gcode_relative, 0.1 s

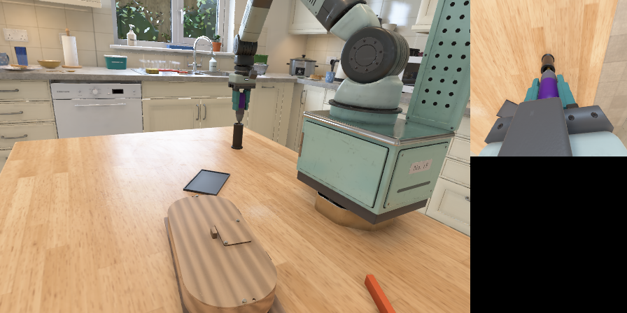R 39 -542 168, 0 -1 -100, -100 -7 0, 34. Camera 606 414 370, -47 -81 -35, -87 48 7

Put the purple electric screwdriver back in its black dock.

G91 G1 X-0.1 Y-0.1 Z-2.3 A0.0 B0.0 C0.0 S0.0
